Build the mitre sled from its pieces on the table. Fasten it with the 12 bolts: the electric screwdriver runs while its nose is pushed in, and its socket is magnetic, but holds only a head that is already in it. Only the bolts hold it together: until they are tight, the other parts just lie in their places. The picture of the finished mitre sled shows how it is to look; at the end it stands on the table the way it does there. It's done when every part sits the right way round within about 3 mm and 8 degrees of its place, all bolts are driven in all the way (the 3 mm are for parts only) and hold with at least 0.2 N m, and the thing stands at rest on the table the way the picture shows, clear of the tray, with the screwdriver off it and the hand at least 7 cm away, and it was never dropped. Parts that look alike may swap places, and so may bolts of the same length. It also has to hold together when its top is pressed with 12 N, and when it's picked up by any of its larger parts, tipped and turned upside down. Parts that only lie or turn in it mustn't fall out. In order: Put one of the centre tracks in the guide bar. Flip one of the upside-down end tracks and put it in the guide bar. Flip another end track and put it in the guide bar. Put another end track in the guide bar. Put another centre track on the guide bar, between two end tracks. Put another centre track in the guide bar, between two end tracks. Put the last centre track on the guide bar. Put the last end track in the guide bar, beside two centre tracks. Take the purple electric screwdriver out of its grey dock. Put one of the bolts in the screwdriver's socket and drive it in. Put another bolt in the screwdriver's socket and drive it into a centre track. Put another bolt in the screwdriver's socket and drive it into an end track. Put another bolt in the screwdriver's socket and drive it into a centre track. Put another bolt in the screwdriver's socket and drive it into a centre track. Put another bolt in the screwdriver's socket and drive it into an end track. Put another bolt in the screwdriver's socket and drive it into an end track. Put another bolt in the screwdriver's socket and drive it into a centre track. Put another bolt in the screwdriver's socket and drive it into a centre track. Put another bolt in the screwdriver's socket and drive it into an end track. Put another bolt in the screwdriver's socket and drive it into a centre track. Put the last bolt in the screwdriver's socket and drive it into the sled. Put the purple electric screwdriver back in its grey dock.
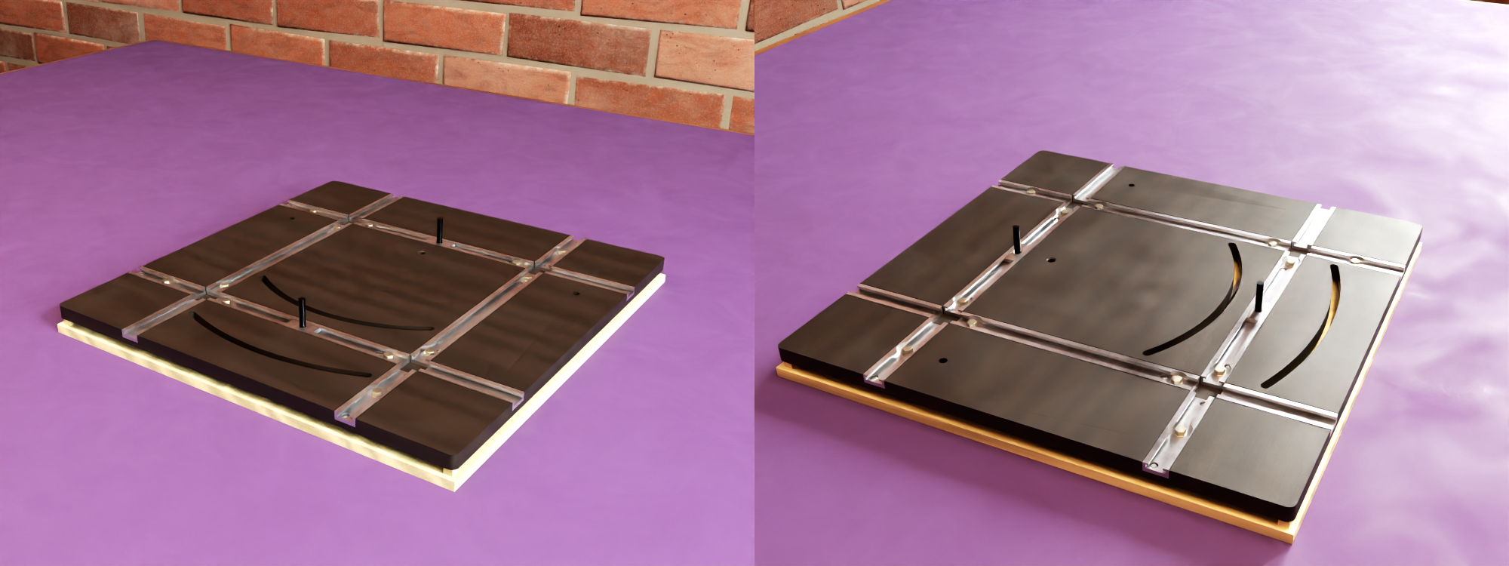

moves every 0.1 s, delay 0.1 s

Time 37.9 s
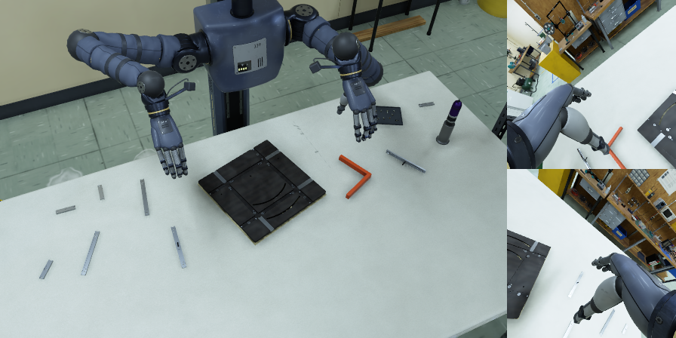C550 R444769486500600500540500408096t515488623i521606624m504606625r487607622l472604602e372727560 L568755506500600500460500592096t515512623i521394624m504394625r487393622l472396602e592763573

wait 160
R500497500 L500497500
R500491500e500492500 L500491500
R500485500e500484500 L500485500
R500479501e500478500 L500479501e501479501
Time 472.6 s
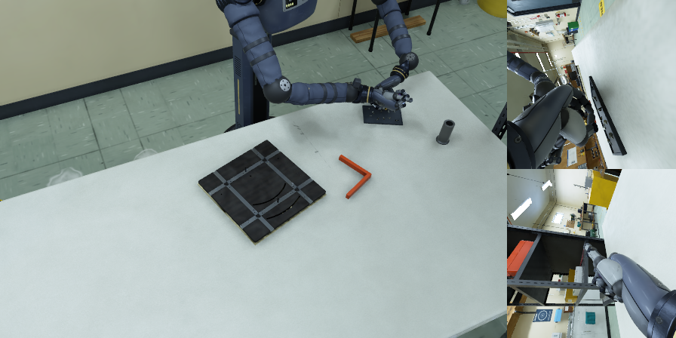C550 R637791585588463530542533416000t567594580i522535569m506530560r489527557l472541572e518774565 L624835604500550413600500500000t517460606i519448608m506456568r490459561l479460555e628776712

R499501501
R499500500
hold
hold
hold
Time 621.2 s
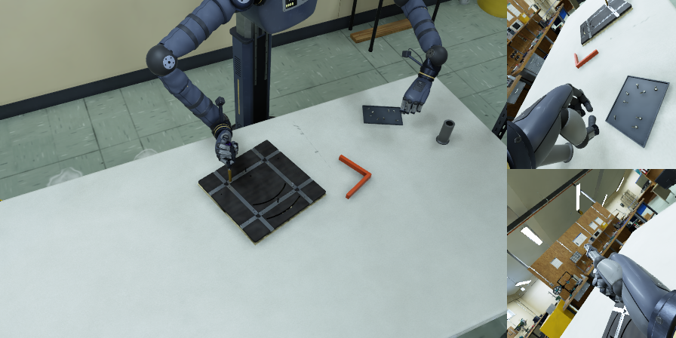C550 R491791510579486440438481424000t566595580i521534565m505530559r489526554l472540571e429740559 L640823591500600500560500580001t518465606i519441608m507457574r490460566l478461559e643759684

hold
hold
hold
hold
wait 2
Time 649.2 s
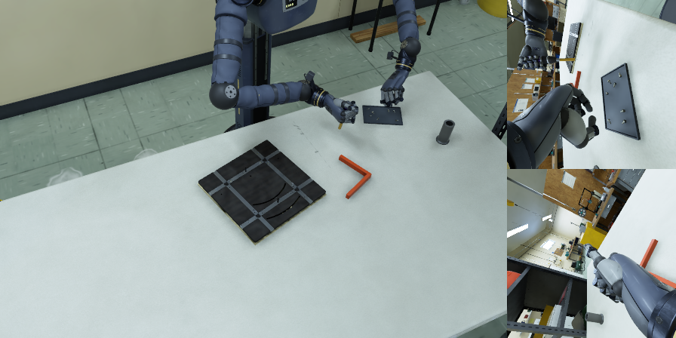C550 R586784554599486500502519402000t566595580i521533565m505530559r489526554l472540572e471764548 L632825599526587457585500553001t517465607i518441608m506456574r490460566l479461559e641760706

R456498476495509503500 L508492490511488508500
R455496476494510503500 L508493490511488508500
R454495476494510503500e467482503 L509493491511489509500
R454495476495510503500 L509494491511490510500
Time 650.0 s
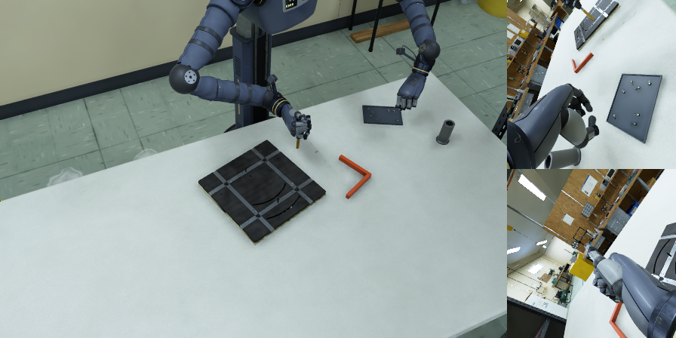C550 R546782531596492473473502404000t566595580i521533565m505530559r489526554l472540572e443749551 L639820592507600494565500576001t517465607i518441608m506456574r490460566l479461559e643760688

R455497477495510502500 L506503494506495507500
R455497479495510502500 L504505497503497504500
R454497480495511502500 L501505499
R453496479494511502500 L500503500500500500500
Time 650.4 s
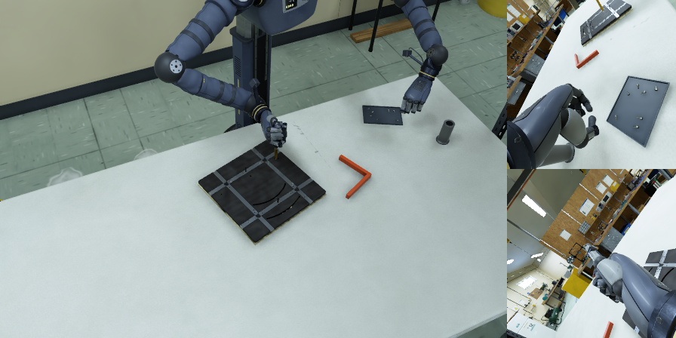C550 R526781521591492459458494409000t566595580i521534564m505530559r489526554l472540572e433741555 L641822591500600500561501579001t517465607i518441608m506456574r490460566l479461559e643761684

R453496478494510502500
R454496477495510501500
R455497478495511501500
R456498479495510501500
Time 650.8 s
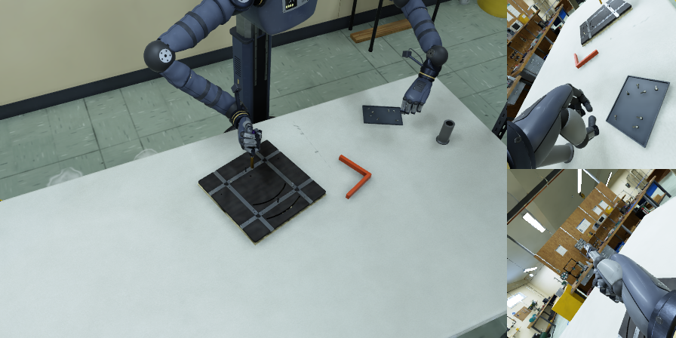C550 R506779510584490446445485418000t566595580i521534564m505530559r489526554l472540572e427735559 L641822590500600500561500579001t517465607i518441608m506456574r490460566l479461559e643761684

R459500480496509501500
R469505485497507501500
R480512490498505500500
R491518495e509510494
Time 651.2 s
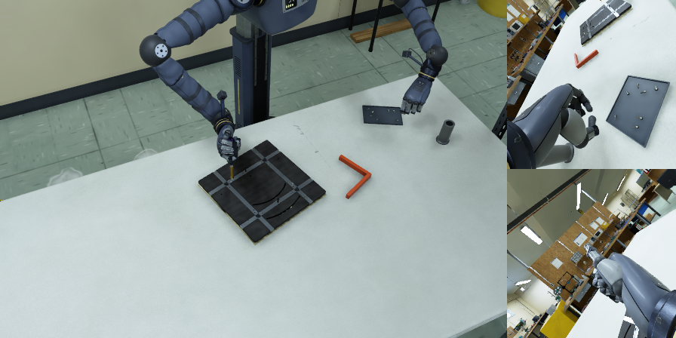C550 R491782503578487439437481424000t566595580i521534564m505530559r489526553l472540572e425734560 L641822590500600500561500579001t517465607i518441608m506456574r490460566l479461559e643761684

R498519499
R501515500
R500510501
hold
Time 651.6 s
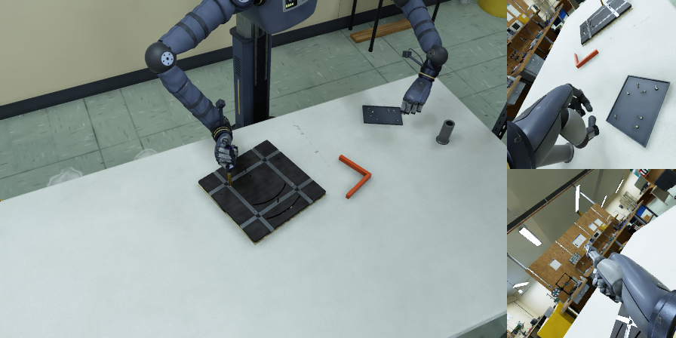C550 R491788503578486438437481425000t566595580i521534564m505530559r489526553l472540572e429738558 L641823590500600500561500579001t517465607i518441608m506456574r490460566l479461559e643760684

hold
hold
hold
hold
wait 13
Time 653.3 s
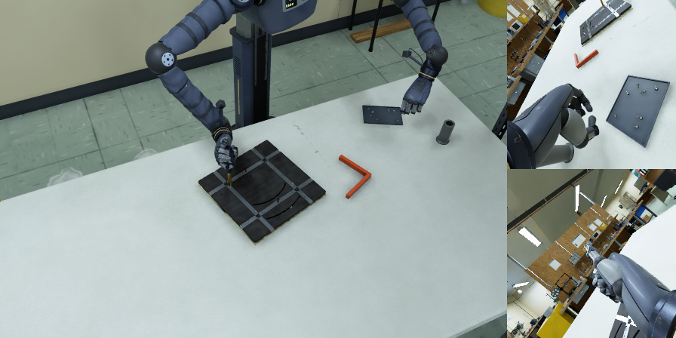C550 R491788503578487438437481425000t566595580i521534564m505530559r489526553l472540572e429738558 L641822590500600500561500579001t517465607i518441608m506456574r490460566l479461559e643760684

hold
hold
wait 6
R500500501
R499501502
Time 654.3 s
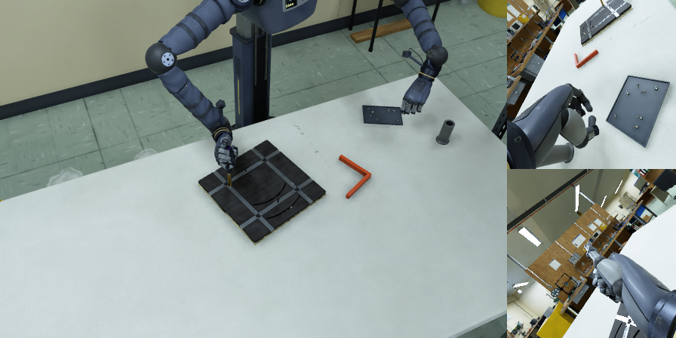C550 R491788503578487438437481425000t566595580i521534564m505530559r489526553l472540572e429738558 L641822590500600500561500579001t517465607i518441608m506456574r490460566l479461559e643760684

R498501502
hold
hold
hold
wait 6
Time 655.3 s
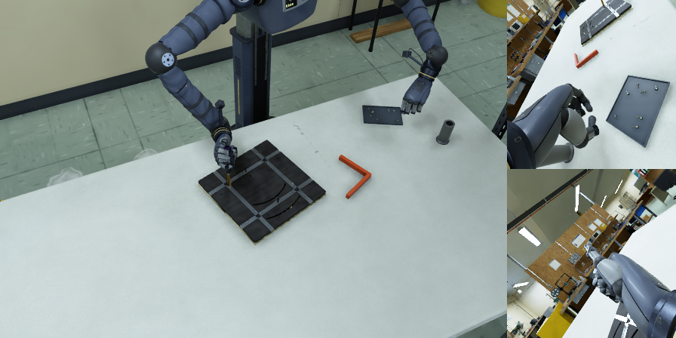C550 R490789503578487438437481425000t566595580i521534564m505530559r489526553l472540572e429738558 L641822590500600500561500579001t517465607i518441608m506456574r490460566l479461559e643760684

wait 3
R500500501
hold
hold
R501501501
R501502501
R500502501
R500502500
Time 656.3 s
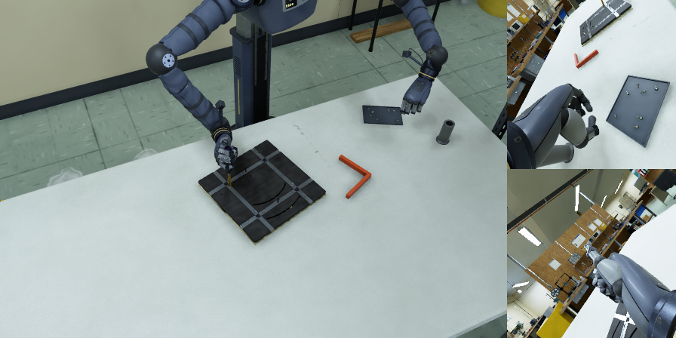C550 R490790504578487438437481425000t566595580i521534564m505530559r489526553l472540572e429739558 L641822590500600500561500579001t517465607i518441608m506456574r490460566l479461559e643760684

R501502500
hold
R500501501
hold
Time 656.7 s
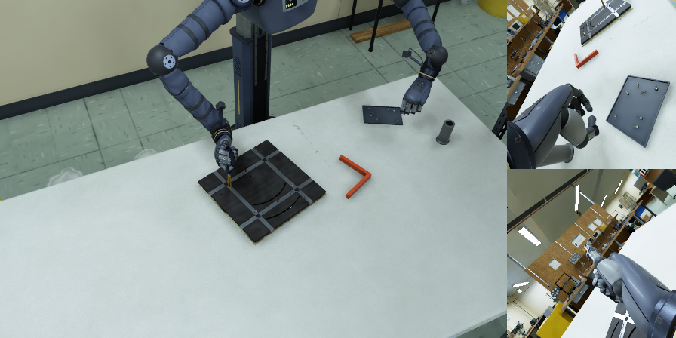C550 R490791504578487438437481425000t566595580i521534564m505530559r489526553l472540572e429740558 L641822590500600500561500579001t517465607i518441608m506456574r490460566l479461559e643760684

hold
R500499500
hold
hold
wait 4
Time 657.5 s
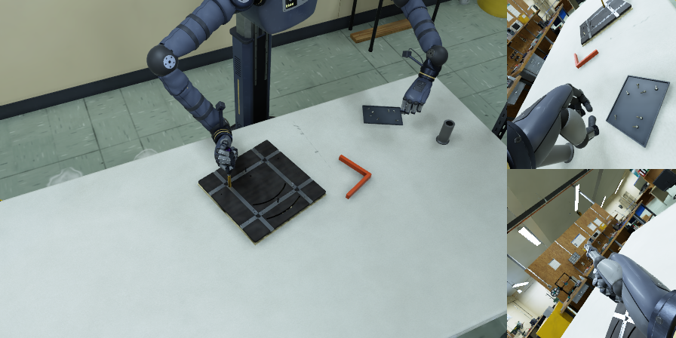C550 R490791504578486438437481425000t565595580i521534564m505530559r489526553l472540572e429740558 L641822590500600500561500579001t517465607i518441608m506456574r490460566l479461559e643760684

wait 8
R500500500
R500501500
R500503500
R500504499
R500505499
R501505499
R501505499
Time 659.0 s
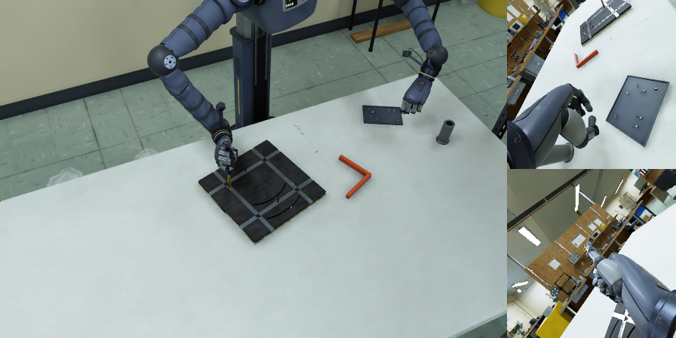C550 R491792503578487438437481425000t566595580i522534564m505530559r489526553l472540572e430740558 L641822591500600500561500579001t517465607i518441608m506456574r490460566l479461559e643760684

R500504500
R500504500
hold
R500504500
